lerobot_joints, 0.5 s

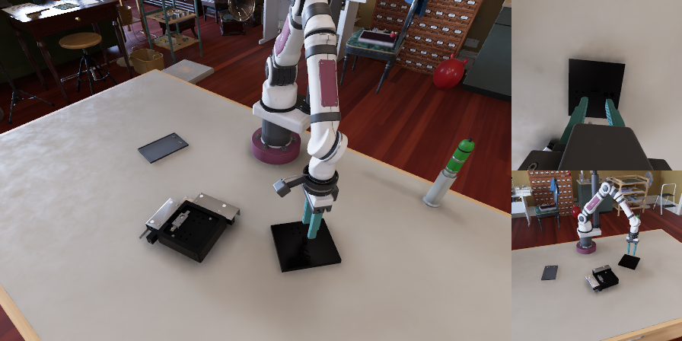R joints -45 34 106 -12 47 -104, 282 281 85, 0 1 -100, 68 73 1, 32. Camera 693 424 652, -59 -43 -68, -60 80 1
{"j1.pos": -44.8, "j2.pos": 34.0, "j3.pos": 105.7, "j4.pos": -11.9, "j5.pos": 46.6, "j6.pos": -104.3, "grip.pos": 40}

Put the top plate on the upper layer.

{"j1.pos": -44.7, "j2.pos": 36.5, "j3.pos": 107.0, "j4.pos": -10.8, "j5.pos": 42.2, "j6.pos": -103.1, "grip.pos": 40}
